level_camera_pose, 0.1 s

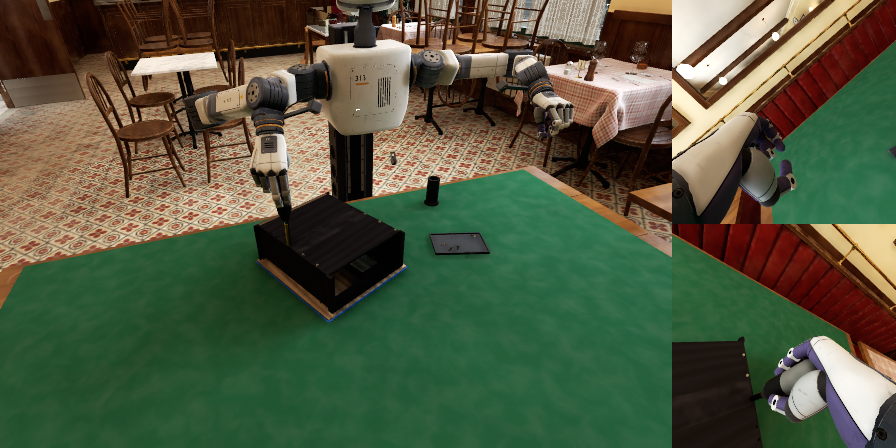R -132 426 757, 4 100 0, 2 0 -100, 25, tips 15 22 124, 23 61 125, 7 64 125, -10 43 56, -22 42 50. L 558 417 1011, 2 87 -50, -3 50 87, 5, tips 18 -32 106, 18 -62 108, 6 -44 74, -10 -40 66, -22 -39 59. Base. Camera 1441, -2 55 83, 100 4 0
R467607439504600500502500400025t500500500i500500500m500500500r500500500l500500500 L640604503502587450497550587005t500500500i500500500m500500500r500500500l500500500 B500500500

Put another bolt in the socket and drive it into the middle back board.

R467608439504600500502500400010t502532489i498485494m499485493r500499500 L639604502l500500499
